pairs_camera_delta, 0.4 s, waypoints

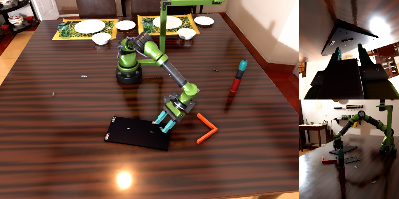R 59 128 1036, -60 76 25, 51 60 -61, 54. Camera 865, 0 -71 -70

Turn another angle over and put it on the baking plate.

position x=-2 y=+4 z=+2 rotation rx=+17.1 ry=+20.4 rz=-20.8
